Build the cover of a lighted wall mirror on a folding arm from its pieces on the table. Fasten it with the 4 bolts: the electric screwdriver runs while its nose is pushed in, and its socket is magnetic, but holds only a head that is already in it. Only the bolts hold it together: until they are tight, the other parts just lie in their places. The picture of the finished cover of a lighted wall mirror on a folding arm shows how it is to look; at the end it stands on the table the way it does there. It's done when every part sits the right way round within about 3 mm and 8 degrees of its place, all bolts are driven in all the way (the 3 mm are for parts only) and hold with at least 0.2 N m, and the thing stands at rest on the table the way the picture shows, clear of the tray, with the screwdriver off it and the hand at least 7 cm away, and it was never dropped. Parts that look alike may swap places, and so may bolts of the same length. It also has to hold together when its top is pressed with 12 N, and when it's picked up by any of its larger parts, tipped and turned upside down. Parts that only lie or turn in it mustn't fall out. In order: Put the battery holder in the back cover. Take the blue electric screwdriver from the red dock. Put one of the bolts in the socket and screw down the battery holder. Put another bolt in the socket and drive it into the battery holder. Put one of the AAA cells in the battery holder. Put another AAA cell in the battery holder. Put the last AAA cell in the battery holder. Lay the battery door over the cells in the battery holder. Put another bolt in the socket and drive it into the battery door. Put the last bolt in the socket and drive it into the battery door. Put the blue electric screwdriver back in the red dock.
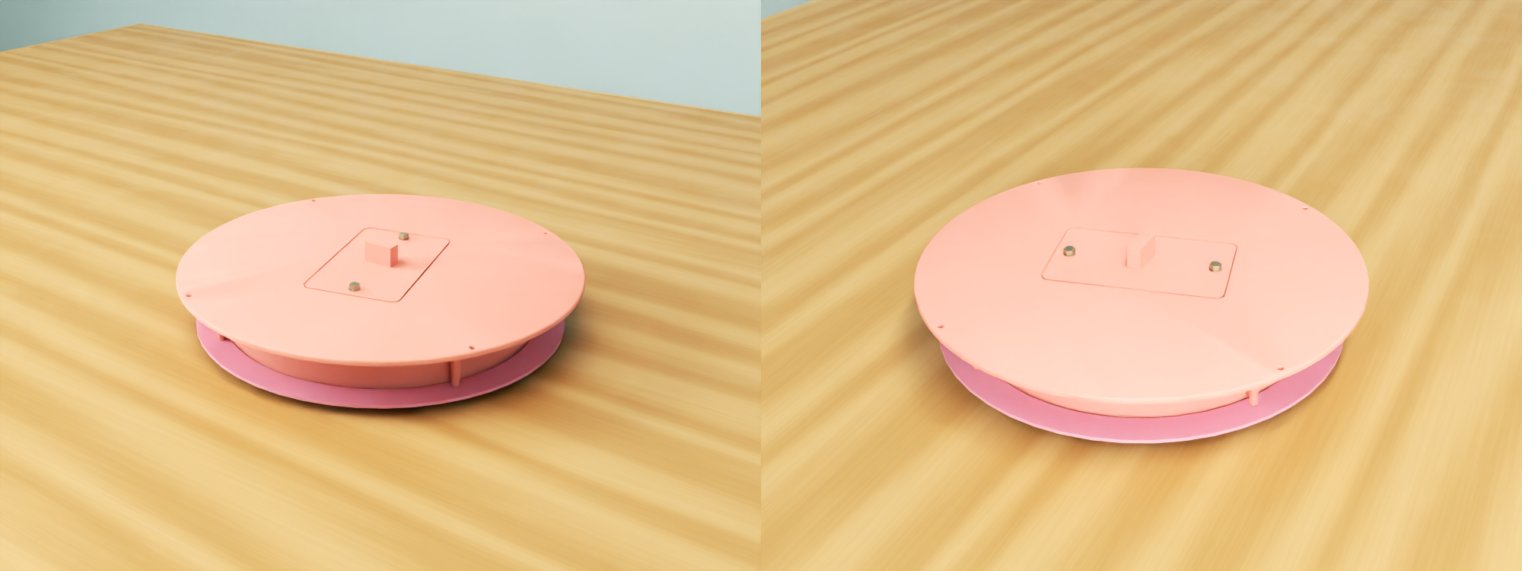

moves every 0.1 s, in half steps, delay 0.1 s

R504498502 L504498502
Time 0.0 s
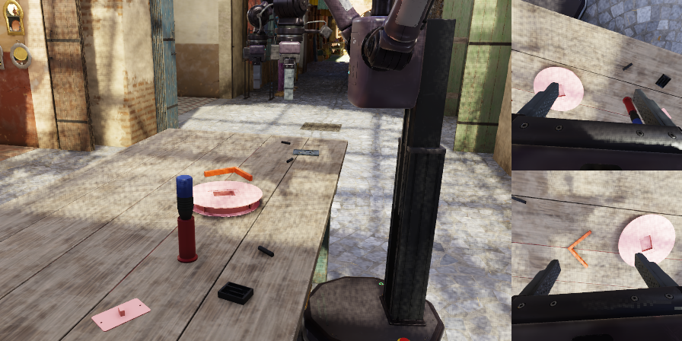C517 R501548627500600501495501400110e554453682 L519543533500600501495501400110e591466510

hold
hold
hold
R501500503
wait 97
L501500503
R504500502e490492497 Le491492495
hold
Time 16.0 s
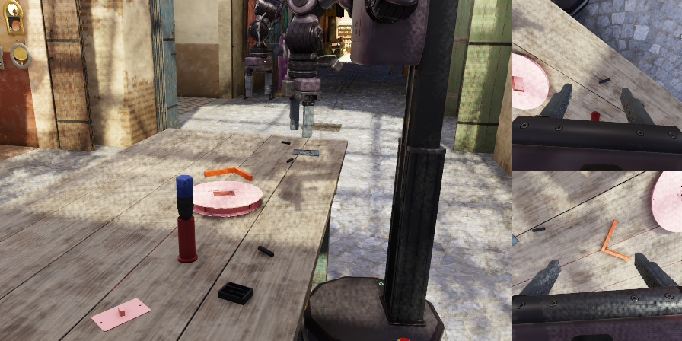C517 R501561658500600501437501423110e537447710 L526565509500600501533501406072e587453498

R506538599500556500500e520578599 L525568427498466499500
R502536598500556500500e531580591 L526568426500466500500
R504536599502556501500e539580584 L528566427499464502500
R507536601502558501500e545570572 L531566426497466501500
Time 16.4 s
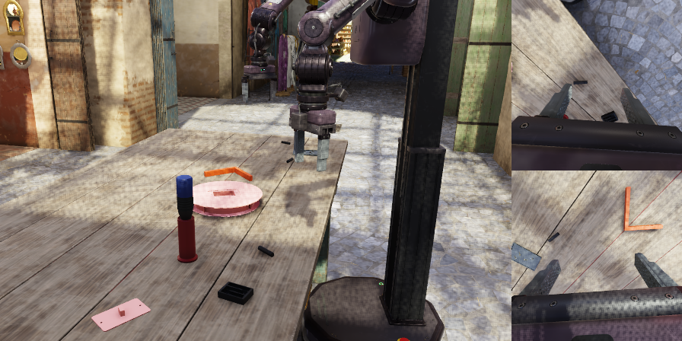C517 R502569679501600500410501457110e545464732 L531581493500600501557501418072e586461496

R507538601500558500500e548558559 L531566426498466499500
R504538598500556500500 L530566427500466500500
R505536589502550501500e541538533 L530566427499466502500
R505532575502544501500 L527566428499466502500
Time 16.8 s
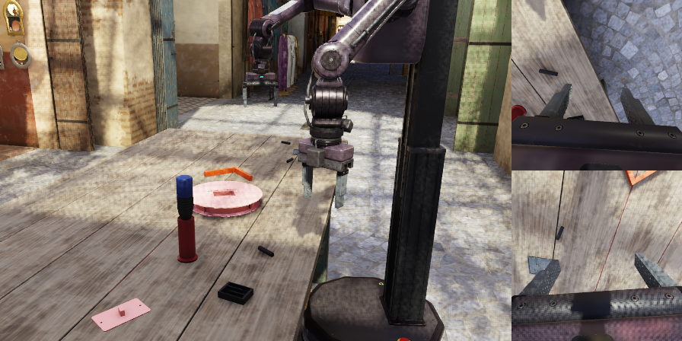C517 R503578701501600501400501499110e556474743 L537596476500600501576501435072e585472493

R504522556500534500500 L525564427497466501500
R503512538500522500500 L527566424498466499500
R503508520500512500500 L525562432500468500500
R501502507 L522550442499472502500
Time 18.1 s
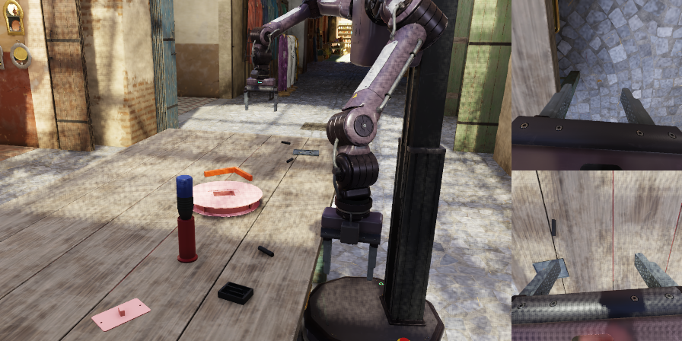C517 R504582712501600501402501522110e560477745 L545619450500600500596500470072e581500494

B521519467
B531527452
B535531445
B534531447
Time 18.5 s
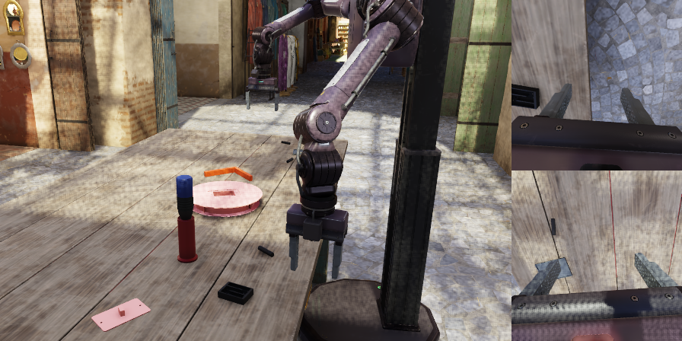C517 R504582716501600500406501533110e564477741 L517619451499600500592500460072e552500490

B527525458
B516514475
hold
hold
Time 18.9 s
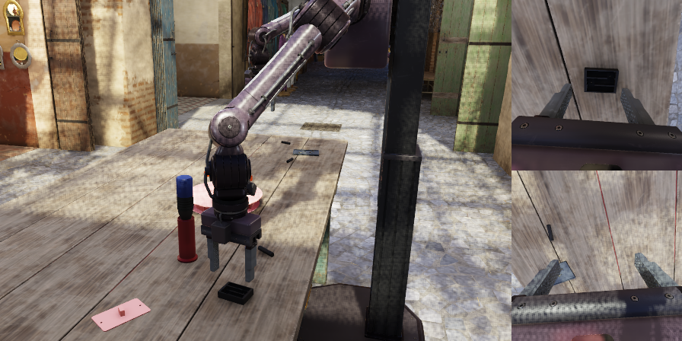C517 R502583717502600501410501543110e567478738 L486620452501600500587500450072e533498488

hold
hold
hold
hold
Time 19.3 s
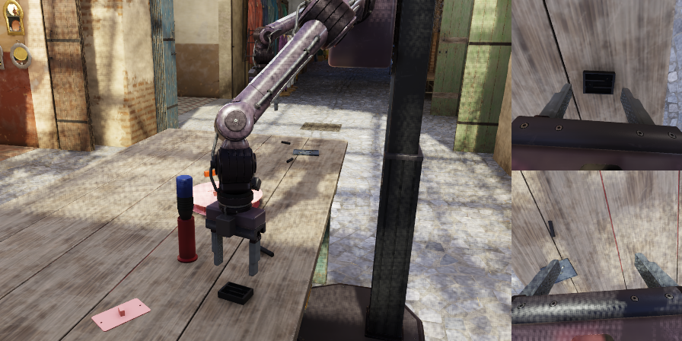C517 R505582718501600500410501543110e566477738 L489619453500600500587500450072e533500488

hold
hold
hold
hold
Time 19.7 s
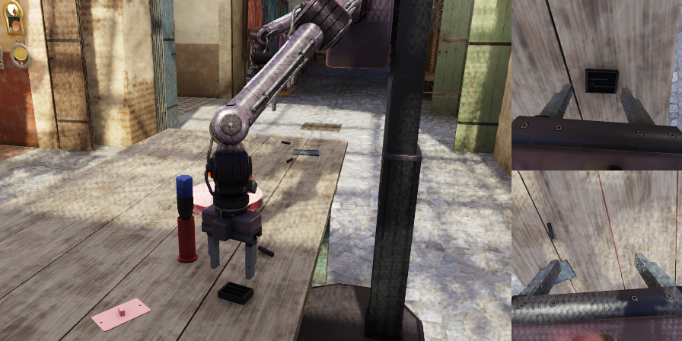C517 R504582718501600500410501543110e566477738 L488619453500600500587500450072e533499488

hold
hold
hold
hold
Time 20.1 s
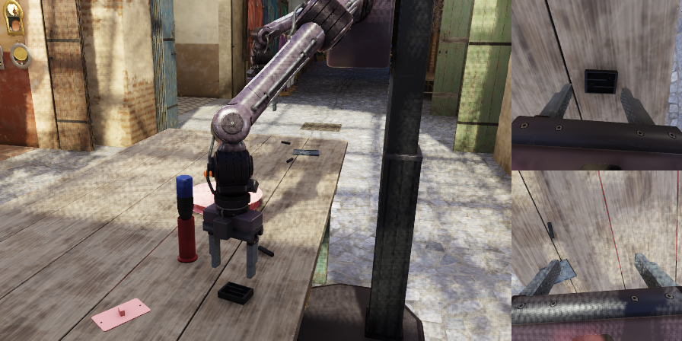C517 R504582718501600500410501543110e566477738 L488619453500600500587500450072e533500488

hold
hold
hold
hold
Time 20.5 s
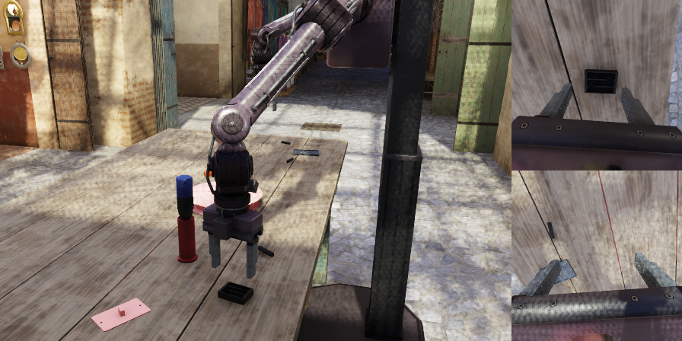C517 R504582718501600500410501543110e566477738 L488619453500600500587500450072e533499488

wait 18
L502500501
L504508500500498500500
L506516497
L509528496500496500500
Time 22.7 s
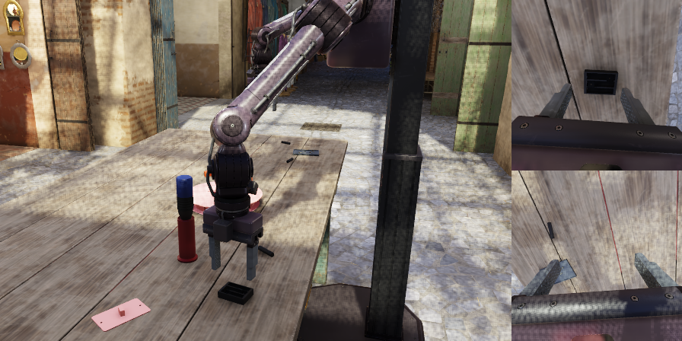C517 R504582718501600500410501543110e566477738 L488621452500600500587500451072e533502489

L510534494499494502500
L506532497501496503500
L504526497
L504516502500498500500
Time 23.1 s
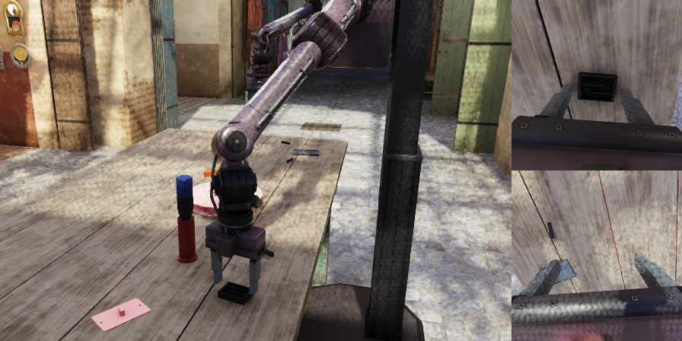C517 R504582718501600500410501543110e566477738 L489629451499600501589501454072e531510493

L501506503
L502500501
hold
L504498500500500500480
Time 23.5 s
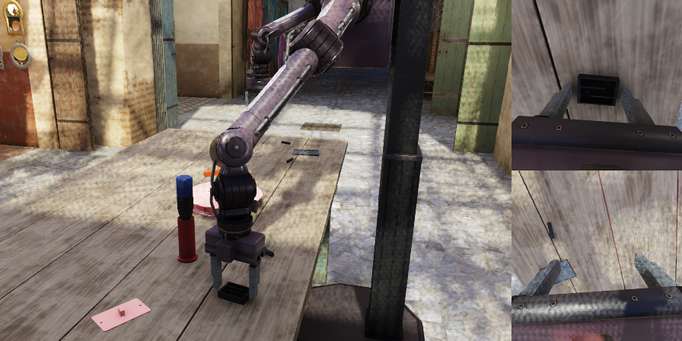C517 R504582718501600500410501543110e566477738 L489630451499600501589501455072e530512494

L504498502
hold
hold
hold
